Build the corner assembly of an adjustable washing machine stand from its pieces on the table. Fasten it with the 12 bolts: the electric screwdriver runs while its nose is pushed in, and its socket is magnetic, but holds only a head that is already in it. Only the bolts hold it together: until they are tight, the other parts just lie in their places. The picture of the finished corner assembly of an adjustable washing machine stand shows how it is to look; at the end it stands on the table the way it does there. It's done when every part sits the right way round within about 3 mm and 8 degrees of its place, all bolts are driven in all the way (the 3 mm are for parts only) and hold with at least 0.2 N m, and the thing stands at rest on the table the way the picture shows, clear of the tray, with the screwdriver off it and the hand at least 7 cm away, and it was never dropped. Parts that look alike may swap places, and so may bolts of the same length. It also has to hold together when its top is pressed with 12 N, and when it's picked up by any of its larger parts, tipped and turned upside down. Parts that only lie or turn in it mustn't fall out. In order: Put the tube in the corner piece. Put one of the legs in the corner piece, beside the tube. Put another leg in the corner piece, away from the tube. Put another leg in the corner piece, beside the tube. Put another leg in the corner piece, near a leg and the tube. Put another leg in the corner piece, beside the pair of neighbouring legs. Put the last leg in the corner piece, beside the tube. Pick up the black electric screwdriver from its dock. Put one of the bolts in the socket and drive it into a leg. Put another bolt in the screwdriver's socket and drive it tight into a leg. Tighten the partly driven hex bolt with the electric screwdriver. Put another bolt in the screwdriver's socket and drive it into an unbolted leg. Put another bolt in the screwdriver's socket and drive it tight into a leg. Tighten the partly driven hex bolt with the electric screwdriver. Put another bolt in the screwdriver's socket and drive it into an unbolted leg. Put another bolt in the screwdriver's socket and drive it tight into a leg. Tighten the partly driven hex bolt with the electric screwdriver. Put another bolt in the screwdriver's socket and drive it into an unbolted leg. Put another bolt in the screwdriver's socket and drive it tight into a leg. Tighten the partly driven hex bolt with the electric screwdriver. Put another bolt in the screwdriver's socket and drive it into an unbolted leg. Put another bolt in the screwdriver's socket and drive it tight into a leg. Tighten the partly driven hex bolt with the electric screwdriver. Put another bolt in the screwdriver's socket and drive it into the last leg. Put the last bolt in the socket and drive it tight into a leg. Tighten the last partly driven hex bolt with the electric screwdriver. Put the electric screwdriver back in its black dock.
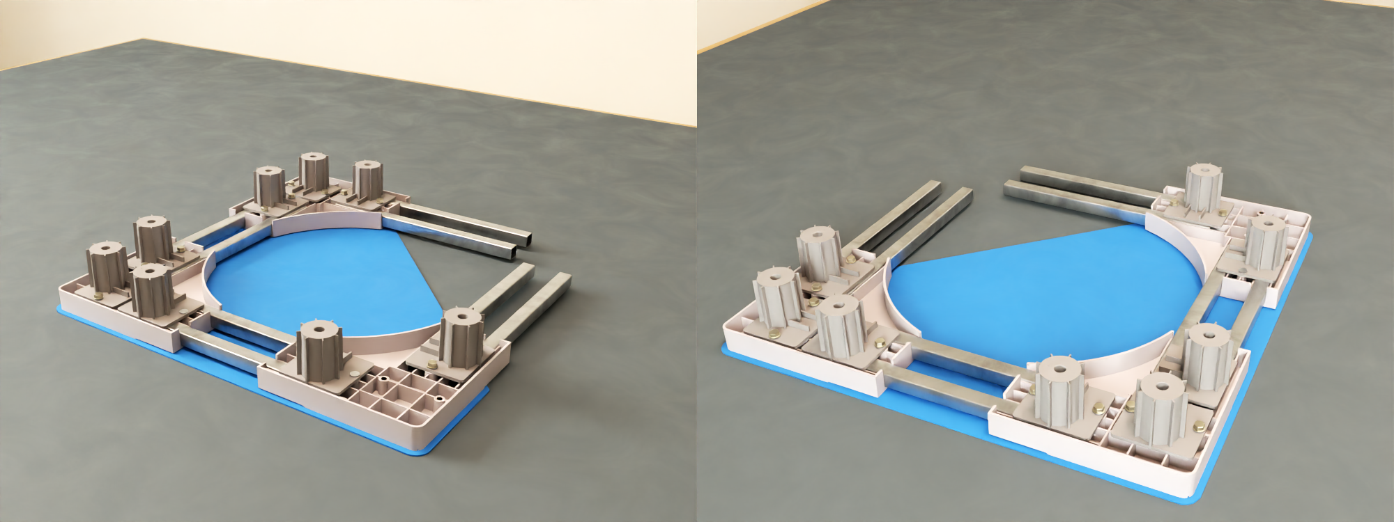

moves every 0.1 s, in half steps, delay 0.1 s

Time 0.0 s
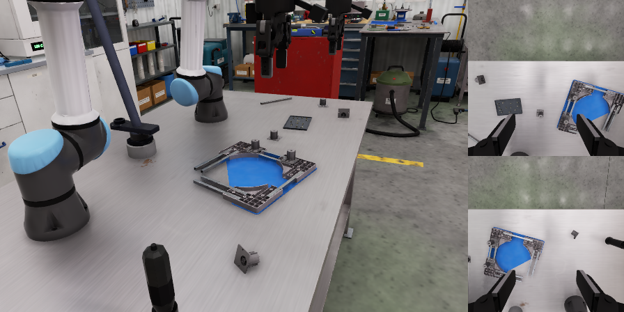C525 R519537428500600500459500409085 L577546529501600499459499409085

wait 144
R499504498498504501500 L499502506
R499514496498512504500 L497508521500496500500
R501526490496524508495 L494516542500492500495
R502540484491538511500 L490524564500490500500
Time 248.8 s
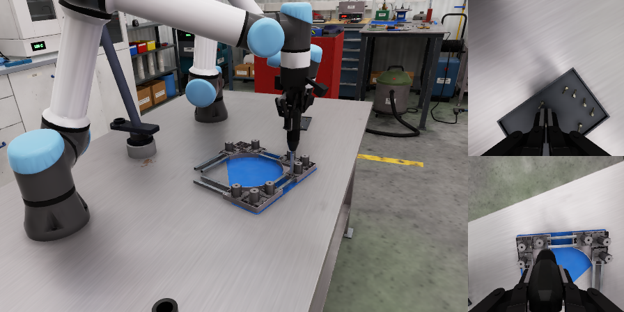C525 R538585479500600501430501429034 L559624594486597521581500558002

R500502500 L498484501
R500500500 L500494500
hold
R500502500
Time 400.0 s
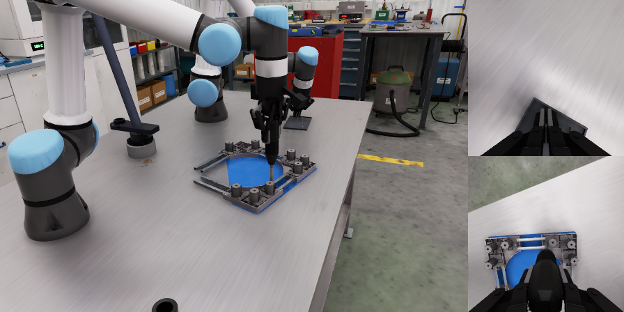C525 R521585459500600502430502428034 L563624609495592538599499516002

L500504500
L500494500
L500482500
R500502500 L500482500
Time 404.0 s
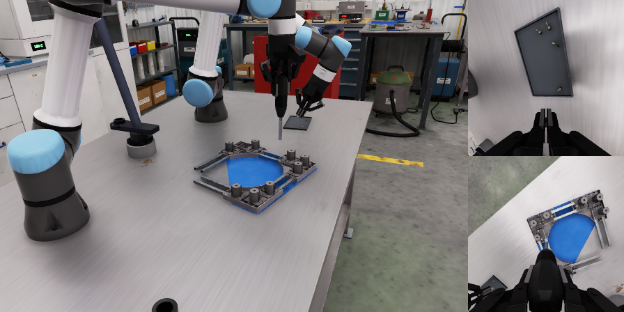C525 R533567505500600501411501455034 L560612573453588506573542446002

R528490599500520500500 L493496425456530527500
R527490602502520499500 L494498427453528527500
R529492587502516499500 L496498428452526525500
R531494568502512499500 L497498427452526525500
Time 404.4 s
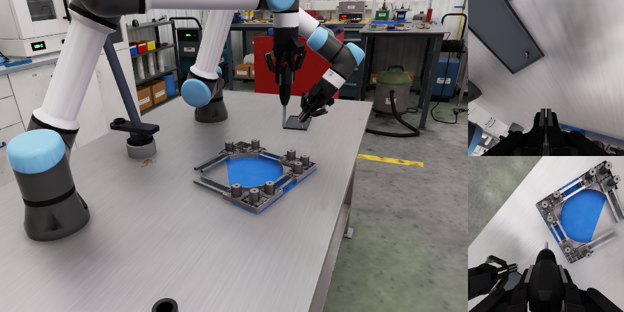C525 R539565529500600500405500470034 L559611555435576490547529416002

R532500541 L497498427452524522500
R530504523502502499500 L494498430451522520500
R521504510 L487498444461514514500
L480498463475508509500
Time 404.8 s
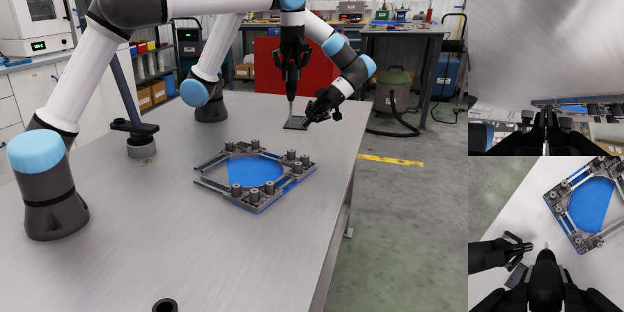C525 R545566536501600501404501473034 L558610542424562480530507405002

L474500476486504504500
L474502486
L481500493498500501500
hold
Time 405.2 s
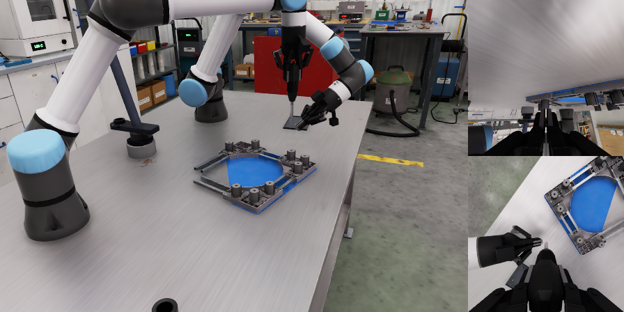C525 R546566536501600501404501473034 L552610537422558477527499404002

L500500500
hold
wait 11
R508500502
R517506503
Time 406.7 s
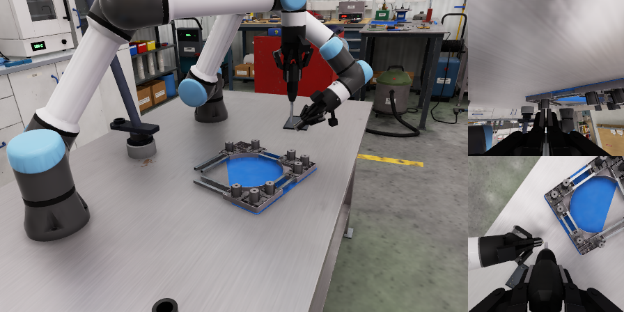C525 R546566536501600501404501473034 L552610537422558477527499404002

R516510502
R508508502
R503504501499480498500
R498502501499452498500
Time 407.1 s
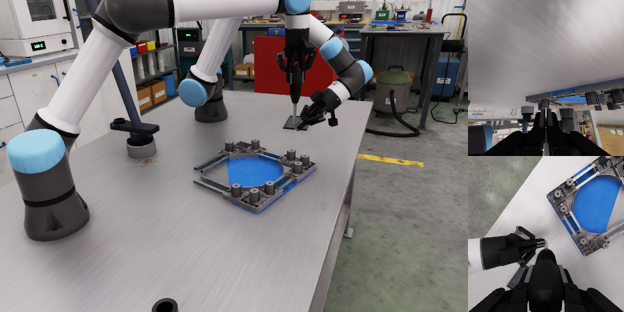C525 R548568536501600501404501471034 L552610537422558477527499404002

R500500500500434500500
R502498499500428500500 L500498500
R502500499500426500500
R498500504500426500500
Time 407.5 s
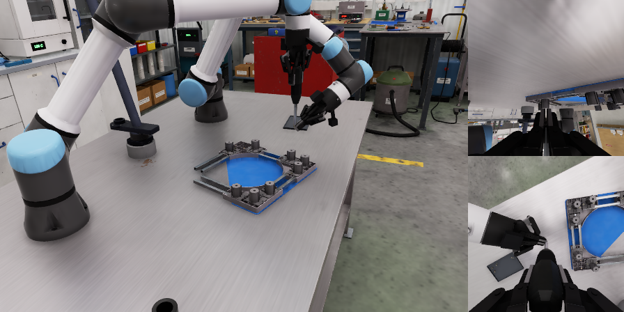C525 R549568536501600501435502424034 L552610537422558477527499404002

R498500504498428501500
R497500499498428501500
R499500496500428500500
R504498495501430502500
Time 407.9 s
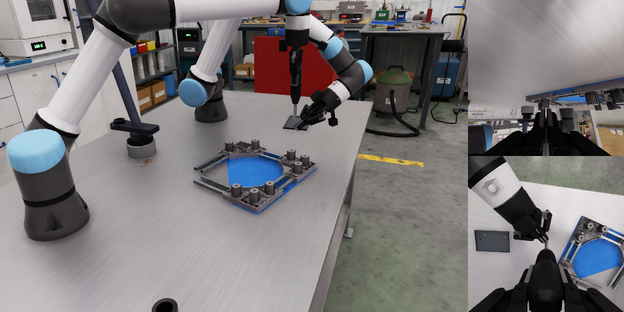C525 R548569536500600501485501401034 L552610537422558477527499404002

R504496499498446501500
R502498506498462501500
R496498505499504498500
R494498499501550497500
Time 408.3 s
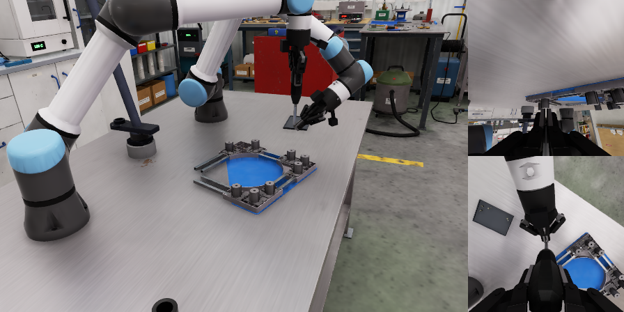C525 R549569537498600500512500401034 L552610537422558477527499404002

R499498496502576499500
R504498495501582502500
R504498499500580500500
R499498503497578499500
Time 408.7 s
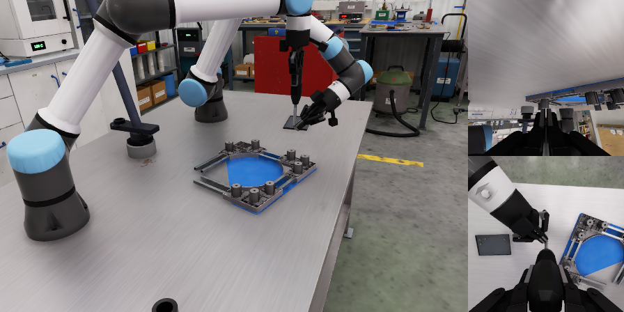C525 R549569536500600502451501413034 L552610537422558477527499404002

R499498503497578499500
R499498498499578498500
R501498497500574500500
R501498497500572500500
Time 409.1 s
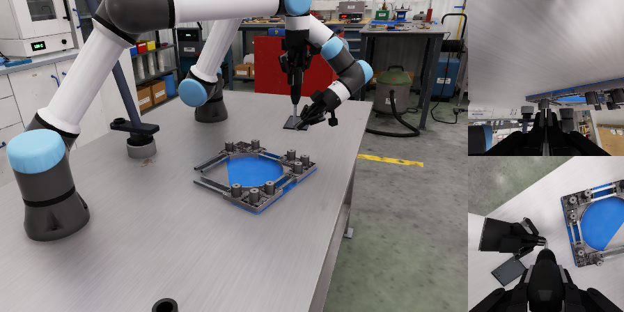C525 R548569536501600501411501455034 L552610537422558477527499404002

R500498500497552499500
R500498500497522499500
R499498498
hold
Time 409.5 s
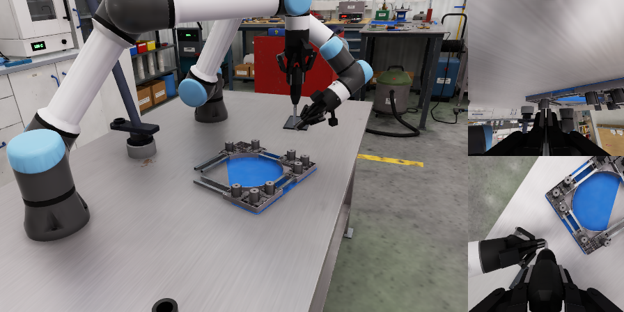C525 R548569536501600501403501477034 L552610537422558477527499404002

hold
hold
R500500500
R500502500
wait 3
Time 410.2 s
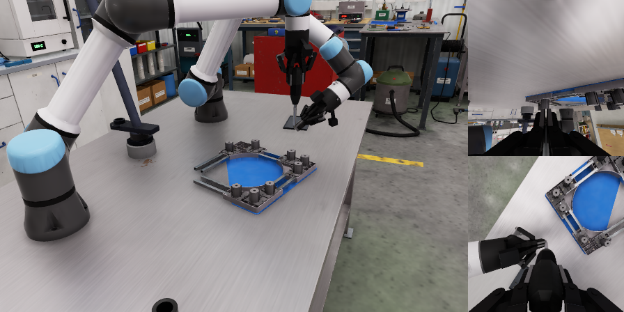C525 R548569536501600501403501477034 L552610537422558477527499404002

L500500500500500500514
R500498500 L500500500500500500509
R500496500
hold
hold
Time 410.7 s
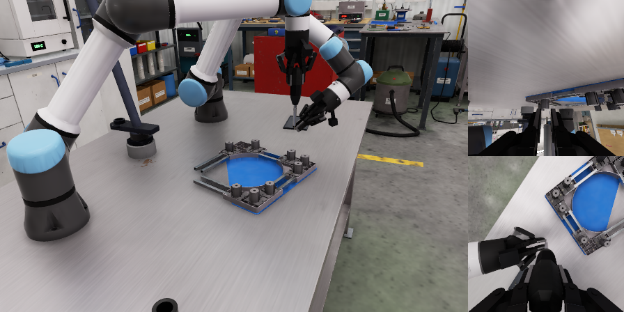C525 R548569536501600500403501477034 L552610537422558477527499404015

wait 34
R498496501 L501498502
R496482498500498500500 L511490505
R488468493 L524482511502500499500
R462468479500494500500 L533482524511496498500
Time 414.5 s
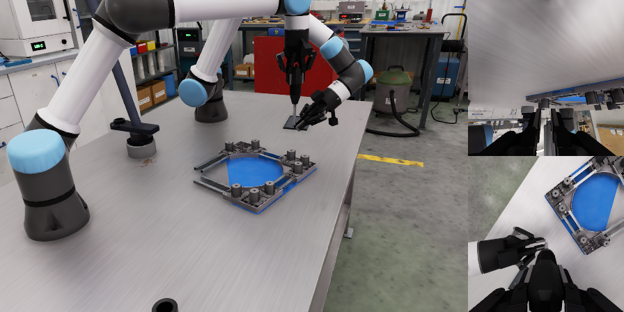C525 R548568536501600500403501476034 L553609538422558477527499404015

R436478466500490500500 L534486537521490496503
R419482458500488500500 L526496550534484489500
R409482457500488500500 L513506563545480484500
R405482455500488500500 L508510569548476482495
